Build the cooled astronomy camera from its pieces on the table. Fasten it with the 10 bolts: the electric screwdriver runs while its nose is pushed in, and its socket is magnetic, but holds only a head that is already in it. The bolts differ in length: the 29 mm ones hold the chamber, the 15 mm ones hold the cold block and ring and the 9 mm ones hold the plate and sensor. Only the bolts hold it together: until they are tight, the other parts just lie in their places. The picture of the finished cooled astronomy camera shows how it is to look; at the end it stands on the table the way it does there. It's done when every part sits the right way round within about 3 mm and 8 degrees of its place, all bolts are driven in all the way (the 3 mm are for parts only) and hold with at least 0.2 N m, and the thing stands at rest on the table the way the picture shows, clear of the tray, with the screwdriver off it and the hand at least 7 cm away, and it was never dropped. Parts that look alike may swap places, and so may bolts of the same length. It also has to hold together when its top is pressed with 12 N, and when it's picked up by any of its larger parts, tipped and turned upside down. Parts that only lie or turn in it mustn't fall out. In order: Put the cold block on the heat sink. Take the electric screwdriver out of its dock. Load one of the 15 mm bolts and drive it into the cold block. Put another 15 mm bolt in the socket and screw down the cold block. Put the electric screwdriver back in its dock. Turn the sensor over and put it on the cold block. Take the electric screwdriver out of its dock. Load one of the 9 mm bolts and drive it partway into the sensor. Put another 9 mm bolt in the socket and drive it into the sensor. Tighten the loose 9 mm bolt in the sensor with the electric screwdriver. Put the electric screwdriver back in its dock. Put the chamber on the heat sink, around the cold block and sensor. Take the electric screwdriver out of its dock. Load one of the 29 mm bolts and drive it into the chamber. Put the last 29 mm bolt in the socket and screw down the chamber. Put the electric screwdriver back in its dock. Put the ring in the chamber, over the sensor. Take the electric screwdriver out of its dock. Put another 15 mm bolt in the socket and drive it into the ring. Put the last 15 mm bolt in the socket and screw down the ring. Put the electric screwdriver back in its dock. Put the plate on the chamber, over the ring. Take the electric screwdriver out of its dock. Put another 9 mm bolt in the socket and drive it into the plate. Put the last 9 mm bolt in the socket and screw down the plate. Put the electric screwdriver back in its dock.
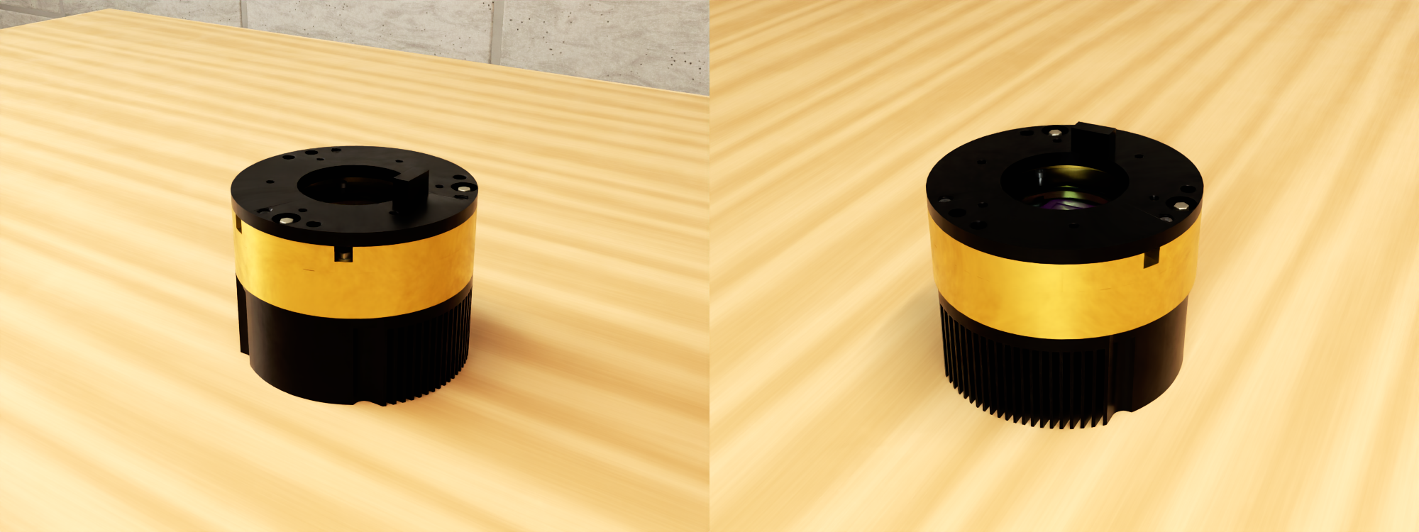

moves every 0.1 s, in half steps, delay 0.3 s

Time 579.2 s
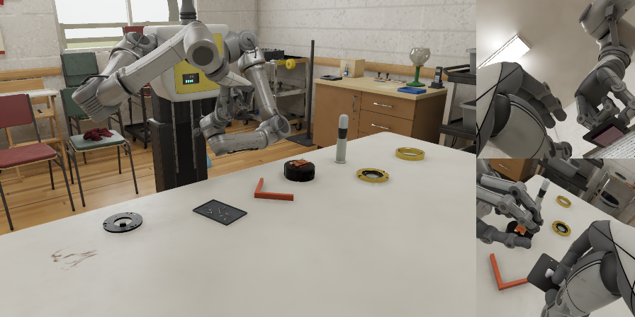C520 R498569517497599516584494553001t518538623i519564624m507548571r489545563e403554517 L500568539557500418500600500026t515470634i526429636m507428635r489457571e534614638

Rt499505498
Rt499505498
Rt499505498
Rt499505498
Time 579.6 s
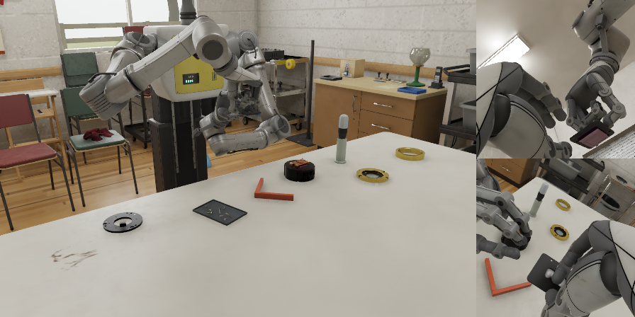C520 R502567518498599515584494554001t518538623i519564624m507548571r489545563e407553517 L500568539557500418500600500026t515470634i526429636m507428635r489457571e534614638

Rt499505498
Rt499505499i501493497
Rt499505499
Rt499505499
Rt499505498i501494497
Rt501506497i501495498
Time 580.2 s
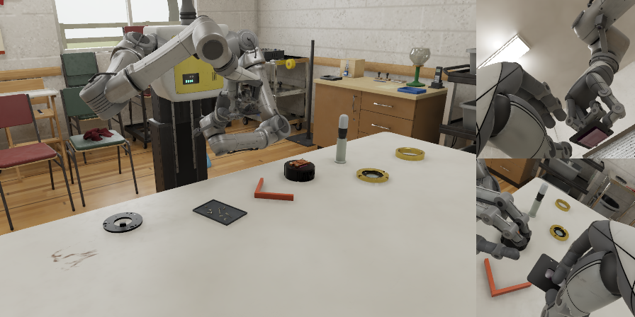C520 R502567518498599515584493554001t518538623i519564624m507548571r489545563e407553517 L500568539557500418500600500026t515470634i526429636m507428635r489457571e534614638

Rt501508497i501494498m500500499
Rt501509497i501493498m500500498r500500499
Ri501495498m500501498r500501498
Rt500504499i501496499m500501498
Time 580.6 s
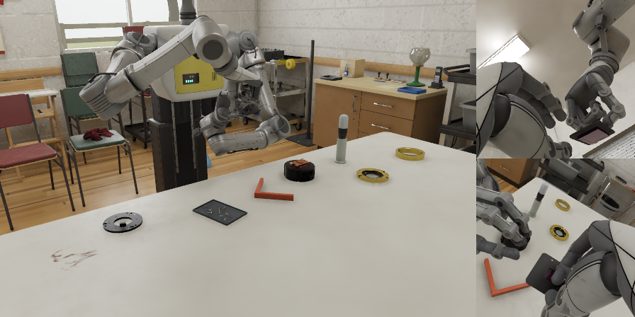C520 R502567518498599515584493554001t518538623i519563623m507548571r489545563e407553517 L500568539557500418500600500026t515470634i526429636m507428635r489457571e534614638

Rt500504499r500501498
Rt500504499m500500499
Rt500504499m500500499
Rt500505498i500496498
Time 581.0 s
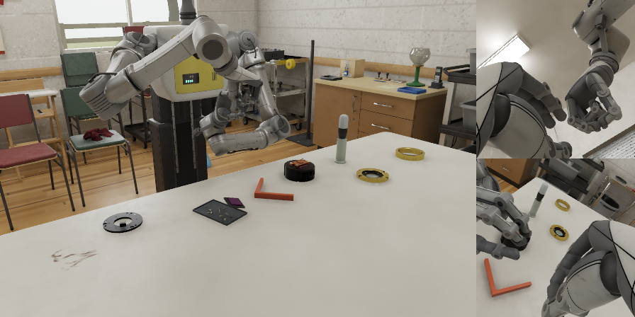C520 R502567518498599515584493554000t519545621i520557622m507549569r489546561e407553517 L500568539557500418500600500026t515470634i526429636m507428635r489457571e534614638

Rt500505498
Rt500505498
Rt500505498
Rt500504498
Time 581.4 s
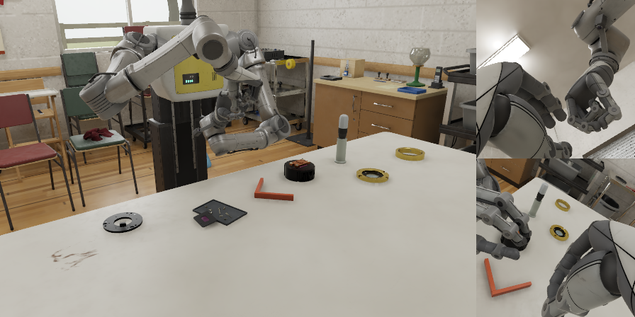C520 R502567518498599515584493554000t519545621i520557622m507549568r489547560e407553517 L500568539557500418500600500026t515470634i526429636m507428635r489457571e534614638

L500500498500502500500
L501498504500500500500
Rt500505499
Rt500505499
Rt500505499 L500498502
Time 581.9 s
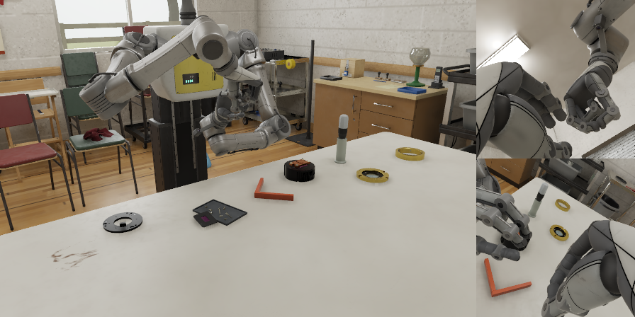C520 R502567518498599515584493554000t519545621i520557622m507549568r489547560e407553517 L500568539556500417500600500026t515470634i526429636m507428635r489457571e534614638

Rt500505498i501495498
Rt500505498
Rt500505498
Rt500503498i501496498m500500501r500499501
Rt499498500i499501500m500499505r500498505
Rt499492501i499506501m500498510r500500507
Rt499491501i499508501m500499507r500498509
Rr500498507
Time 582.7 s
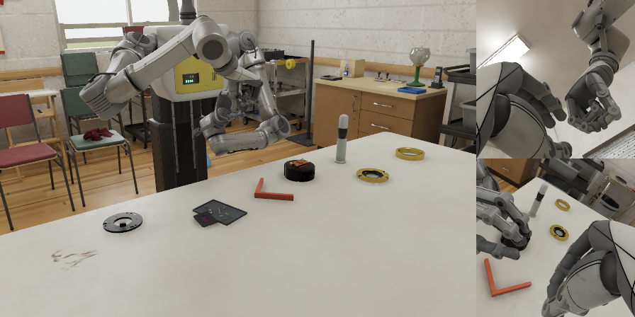C520 R502567518498599515584493554000t519545621i520557623m507548568r489546561e407553517 L500568539557500418500600500026t515470634i526429636m507428635r489457571e534614638

Rm500500502r500498504
Rm500500502
Rm500500502
Rt500498500i500502500m500500502
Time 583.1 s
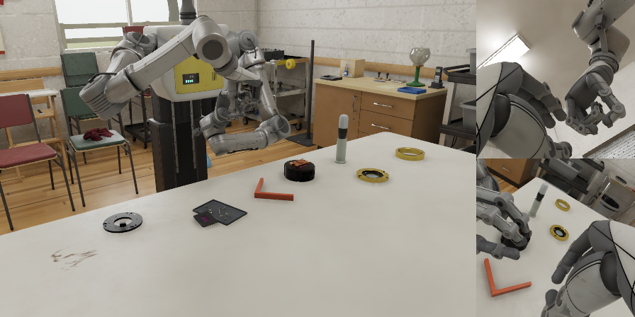C520 R502567518498599515584493554002t517537622i519565624m507547576r489544570e407553517 L500568539557500418500600500026t515470634i526429636m507428635r489457571e534614638

Rm500500502
hold
R499494504i499500500
R499492504
R502492502
R502494502
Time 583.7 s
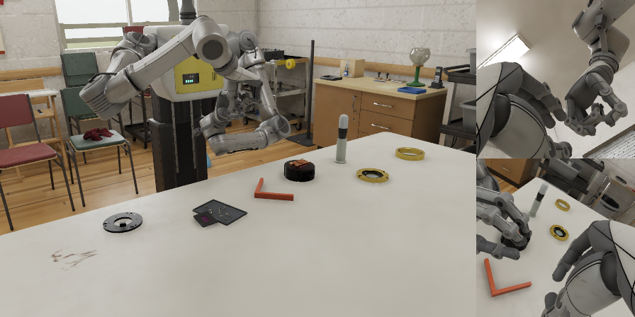C520 R502567518498599515584493554006t517534622i519567624m507547580r489543571e407553517 L500568539557500418500600500026t515470634i526429636m507428635r489457571e534614638

hold
hold
hold
hold
hold
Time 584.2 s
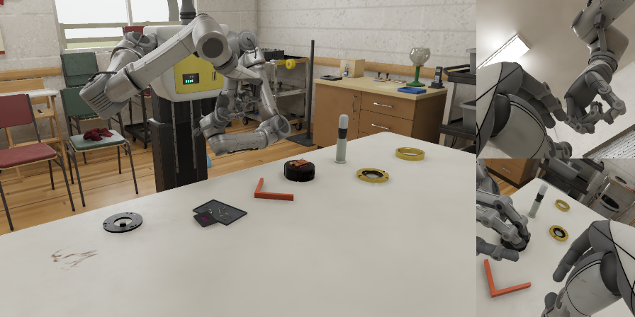C520 R502566518498599515584493554006t517534622i518567624m507547580r489543571e407553516 L500568539557500418500600500026t515470634i526429636m507428635r489457571e534614638

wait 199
R498504502 L495498507
R492516501 L484500514
R484534498502500500500 L471500520
R477552492 L460500524
R470568487502500502500 L460500524
R464580486504500503500 L466500521
R460588484504500503500 L479498515
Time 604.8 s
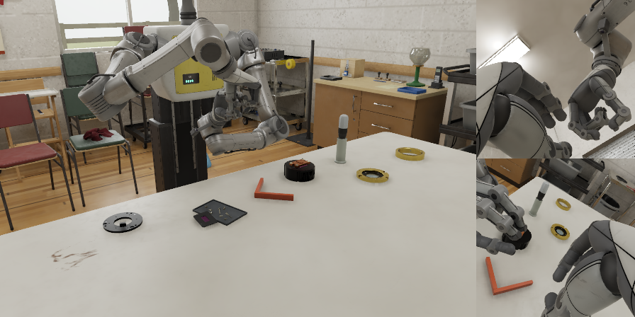C520 R499571517498599516584493554006t517534622i518567624m507547580r489543571e404557518 L496569542557500418500600500026t515470634i526429636m507428635r489457571e530616639

R460592482502500502500
R460592482502500502500 L499498504
R459594479504500503500
R459594479504500503500
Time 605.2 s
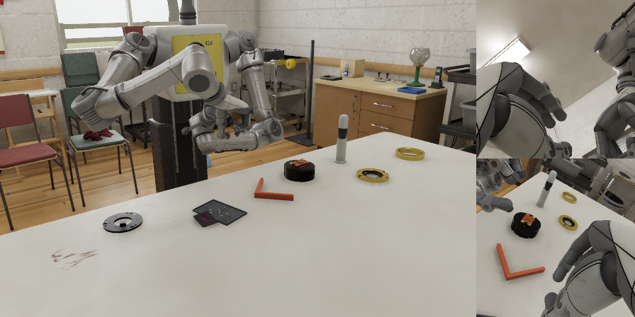C520 R491589514496598519584493554006t517534622i518567624m507547580r489543571e396566521 L489569545557500418500600500026t515470634i526429636m507428635r489457571e527617639

R460590482501500504500
R460590482501500504500
R462594482502500502500
R464588484502500502500
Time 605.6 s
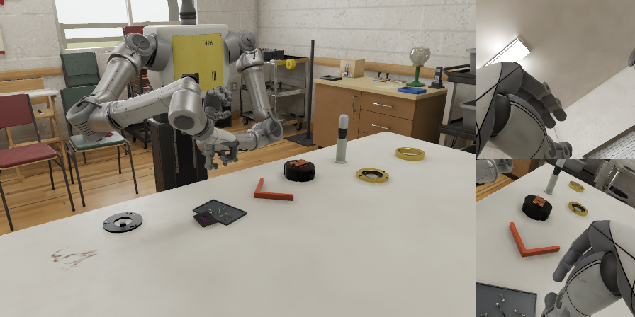C520 R483609509495598522584492554006t517534622i518567624m507547580r489543571e391573525 L489569545557500418500600500026t515470634i526429636m507428635r489457571e527617639

R468576487502500502500
R473558490
R483540495500500502500
R490524498
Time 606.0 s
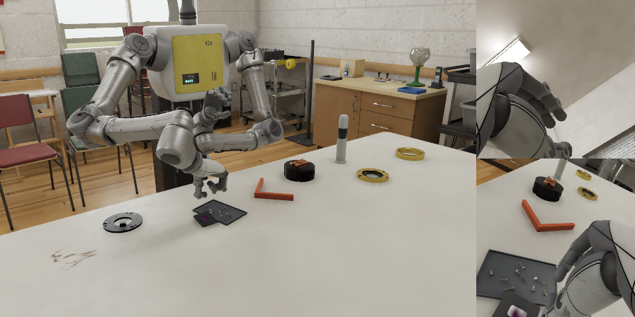C520 R475627505493597524584493554006t517534622i518567624m507547580r489543571e389578528 L489569545557500418500600500026t515470634i526429636m507428635r489457571e527617639

hold
hold
hold
hold
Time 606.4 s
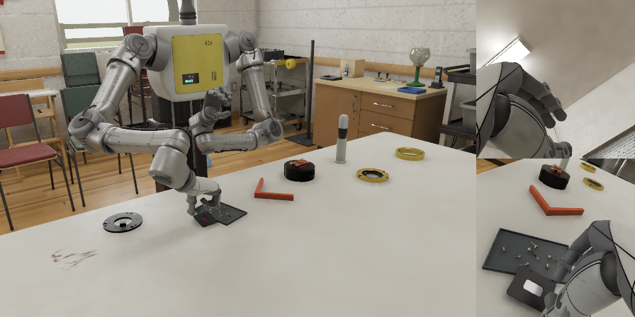C520 R471637503492597525584493554006t517534622i518567624m507547580r489543571e389582530 L489569545557500418500600500026t515470634i526429636m507428635r489457571e527617639

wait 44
R499500504
R496506510
R494514515
R491522519
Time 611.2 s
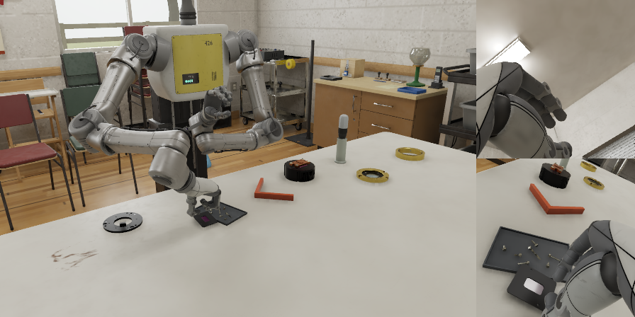C520 R471637503492597524584493554006t517534622i518567624m507547580r489543571e389582530 L489569545557500418500600500026t515470634i526429636m507428635r489457571e527617639

R489528519
R492528515
R496522510
R499516506
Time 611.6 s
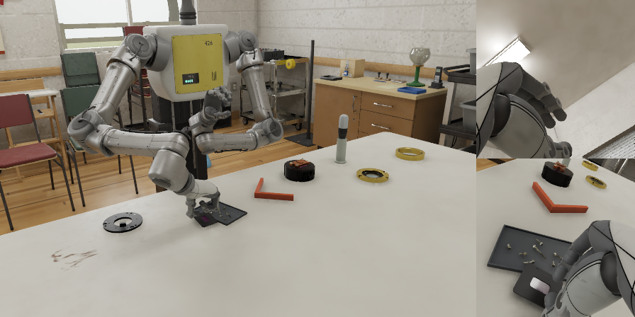C520 R470640505492597524584493554006t517534622i518567624m507547580r489543571e388583531 L489569545557500418500600500026t515470634i526429636m507428635r489457571e527617639

R501508504
R502502502
hold
hold
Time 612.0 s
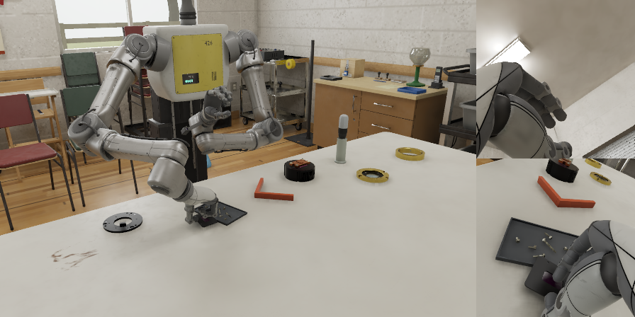C520 R469646507492597524584493554006t517534622i518567624m507547580r489543571e387586533 L489569545557500418500600500026t515470634i526429636m507428635r489457571e527617639

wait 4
R500500502
hold
hold
R501500504
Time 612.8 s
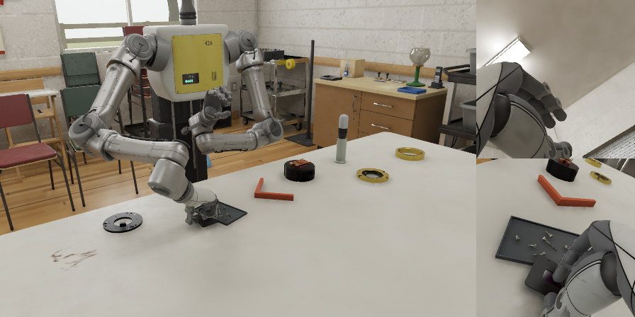C520 R469646507492597524584493554006t517534622i518567624m507547580r489543571e387586533 L489569545557500418500600500026t515470634i526429636m507428635r489457571e527617639

hold
R500500502
R498500500
R494500497
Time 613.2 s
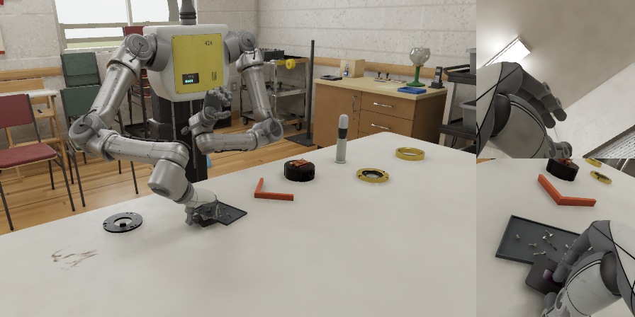C520 R469647507492597524584493554006t517534622i518567624m507547580r489543571e387586533 L489569545557500418500600500026t515470634i526429636m507428635r489457571e527617639

R492500497
R493498495
R493498495
R493500493i500499500
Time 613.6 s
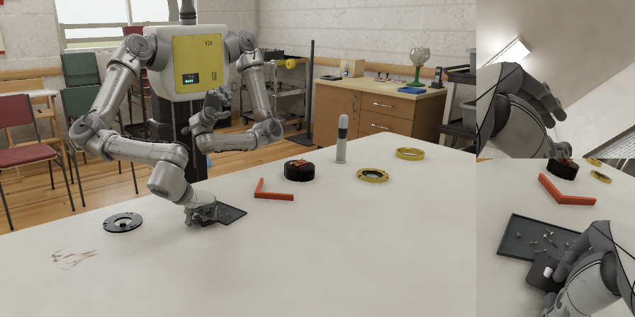C520 R468647507492597524584493554006t517534622i518567624m507547580r489543571e388586533 L489569545557500418500600500026t515470634i526429636m507428635r489457571e527617639

R491500495
R491500495
R491500495
R491500495
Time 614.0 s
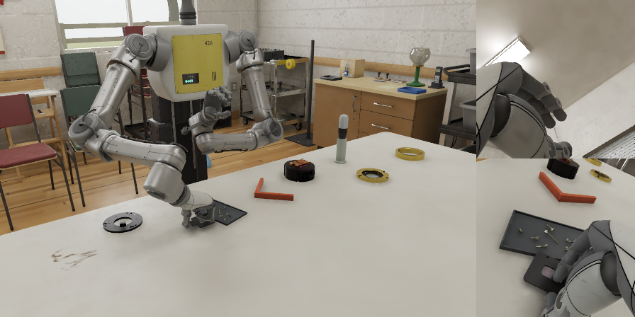C520 R466648505492597524584493554006t517534622i518567624m507547580r489543571e387586533 L489569545557500418500600500026t515470634i526429636m507428635r489457571e527617639

R491500493
R491500493
R493500495
R492500497
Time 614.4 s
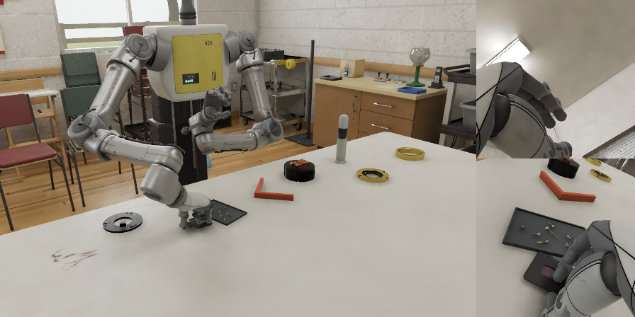C520 R464648503492597524584493554007t517534622i518568624m507547580r489543571e387585533 L489569545557500418500600500026t515470634i526429636m507428635r489457571e527617639

Ri500498499
hold
R498500502i500498499
Ri500498500
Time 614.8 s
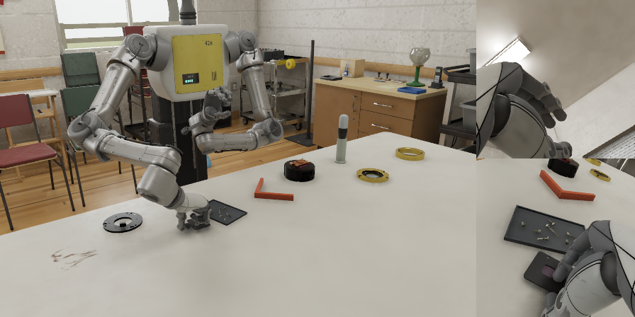C520 R463648502492597524584493554006t517534622i518568624m507547580r489543571e387585533 L489569545557500418500600500026t515470634i526429636m507428635r489457571e527617639

hold
Re518528515
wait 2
R502496502
R502494502
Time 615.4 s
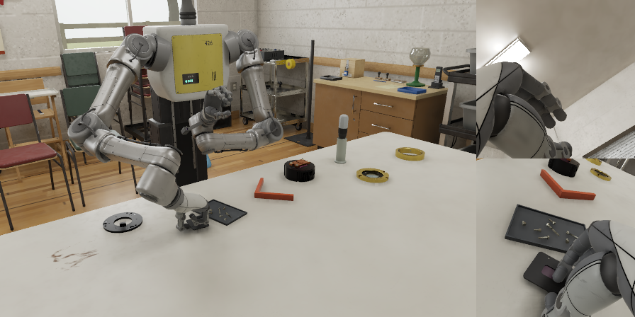C520 R463648502492597524584493554006t517534622i518566623m507547580r489543571e388588535 L489569545557500418500600500026t515470634i526429636m507428635r489457571e527617639

R504484501
R507472497i500501500
R509460491
R512454486
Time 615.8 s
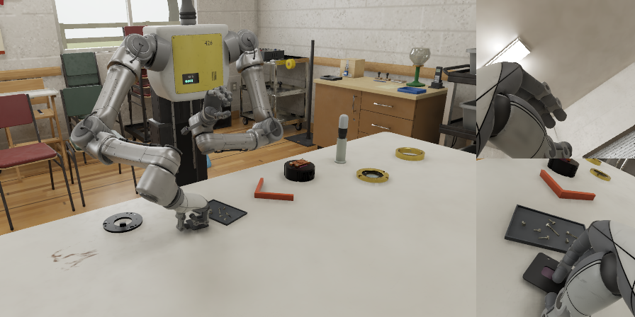C520 R463648502492597524584493554006t517534622i518566624m507547580r489543571e388588535 L489569545557500418500600500026t515470634i526429636m507428635r489457571e527617639

R512458486
R507470491
R503482496
hold
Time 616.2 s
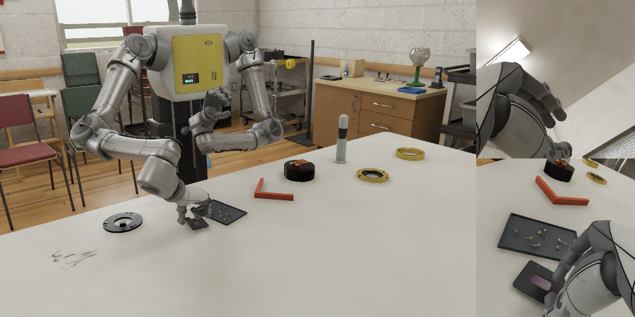C520 R465639499492597524584493554006t517534622i518567624m507547580r489543571e390584532 L489569545557500418500600500026t515470634i526429636m507428635r489457571e527617639

hold
hold
hold
hold
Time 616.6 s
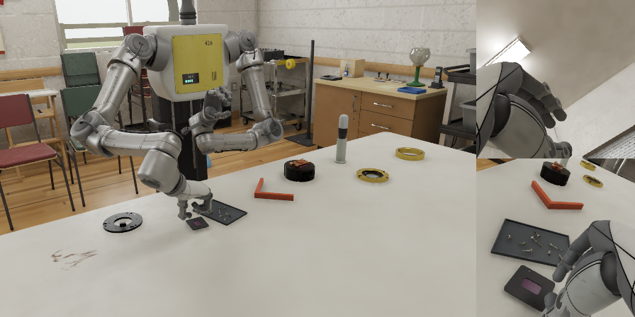C520 R466637498492597524584493554006t517534622i518567624m507547580r489543571e390584531 L489569545557500418500600500026t515470634i526429636m507428635r489457571e527617639

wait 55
R499502506
R496506510500502500500
R494514515500508500500
R489522519500512500500
R486528522500512500500
R491530521500510500500
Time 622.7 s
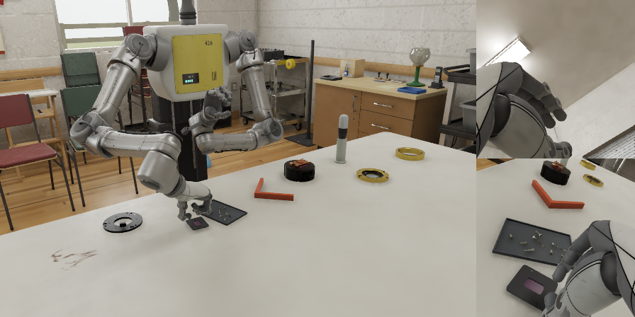C520 R465639499493597525585493552006t517534622i518567624m507547580r489543571e388585533 L489569545557500418500600500026t515470634i526429636m507428635r489457571e527617639

R496526516500506500500
R498520510500504500500
R501514506
R502510502
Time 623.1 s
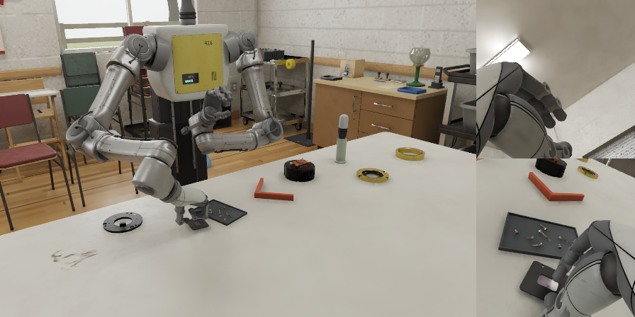C520 R463645503494597525589493545006t517534622i518567624m507547580r489543571e384589536 L489569545557500418500600500026t515470634i526429636m507428635r489457571e527617639

hold
R500498502
hold
hold
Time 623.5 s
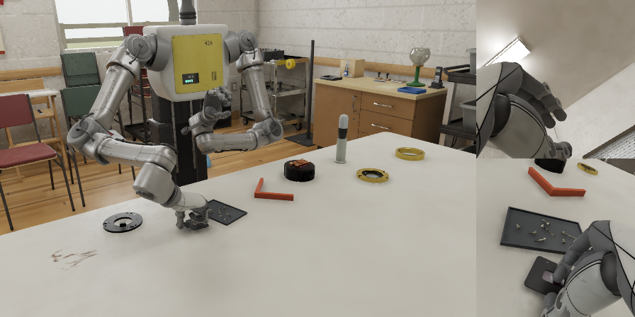C520 R463648503495597525589493544006t517534622i518567624m507547580r489543571e384590537 L489569545557500418500600500026t515470634i526429636m507428635r489457571e527617639

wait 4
R500500502
hold
R502502502
hold
Rt500503500i500498501
Rt501505500i500496501
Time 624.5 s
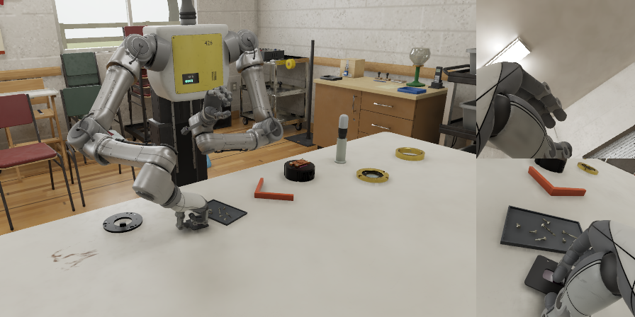C520 R463648503495597525589493545006t517534622i519566623m507547580r489543571e384590537 L489569545557500418500600500026t515470634i526429636m507428635r489457571e527617639

hold
Rt500500499i500495500
Ri501494500
Rt500499500
R498500502i501494500
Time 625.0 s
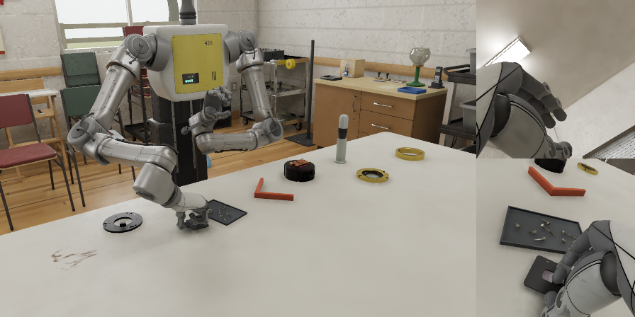C520 R463648503495597525589493545003t517536623i519564624m507547580r489543571e384590537 L489569545557500418500600500026t515470634i526429636m507428635r489457571e527617639

Rt500501500i500499499
Rt500504499i500496498m500500499r500500499
Rt501506498i501494497m500500497r500500497
Ri501495497
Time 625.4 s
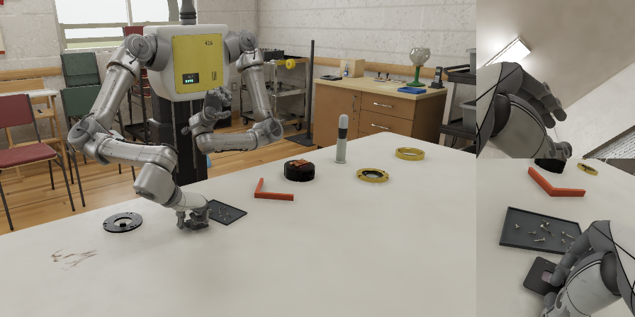C520 R463648503495597525589493545003t517535623i519561624m507547580r489543571e384590537 L490569545557500418500600500026t515470634i526429636m507428635r489457571e527617639

Ri501494497m500500496r500500497
Rt501506498i501493497m500500497r500500497
Ri501492497m500500497r500500497
Rt500507498m500500497r500500497
Rt500507498m500500497r500501497
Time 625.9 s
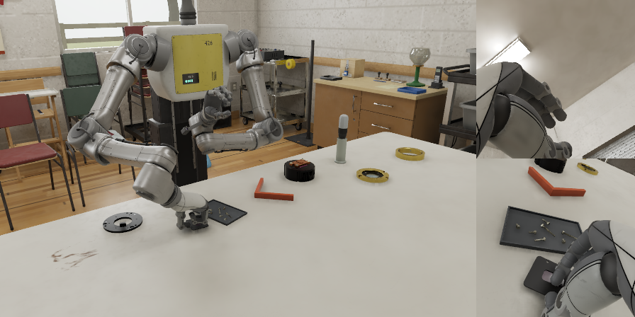C520 R463648503495597525589493545003t517535622i519561624m507547576r489543568e384590537 L489569545557500418500600500026t515470634i526429636m507428635r489457571e527617639

Rt500507498m500500497r500501497
Rt500507498m500500497r500501497
Rt500507498m500500497
Rm500501498r500501498
